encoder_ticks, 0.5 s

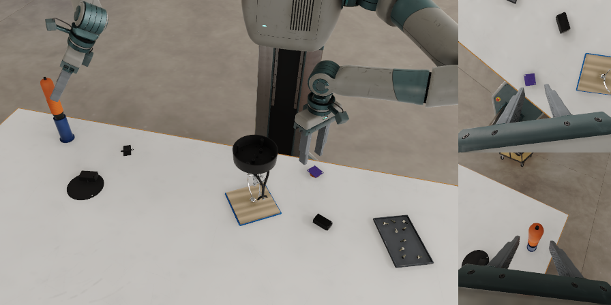R joints 114 91 -120 128 -127 96 -73, 436 -629 955, 20 -53 -82, -94 -34 0, 76. L joints 84 36 -104 135 -107 81 150, 406 137 834, 0 0 -100, 77 -64 0, 51. Torso joints 688. Base. Camera 1274 125 1626, -71 -19 -68, -26 97 -1
3342,3082,687,3506,600,3140,1218,76,2998,2463,863,3579,836,2971,3760,51,688,0,0,2048

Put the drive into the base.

3339,3081,684,3506,597,3137,1221,76,2968,2487,840,3566,790,2953,3736,51,691,0,0,2048
